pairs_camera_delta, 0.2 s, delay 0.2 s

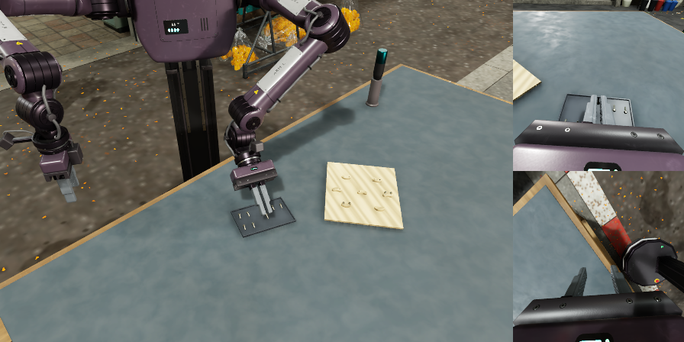R -422 42 923, 1 77 63, -23 -62 75, 44. L 23 99 1030, 32 92 -22, -92 25 -30, 6. Base. Camera 772, -1 -77 -64

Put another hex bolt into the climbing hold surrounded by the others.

R: position x=+0 y=+0 z=+0 | L: position x=-1 y=+13 z=+11 rotation rx=+0.0 ry=+0.0 rz=+0.1 grip=-6 | base forward=+0 left=+0 turn_left=+0.0
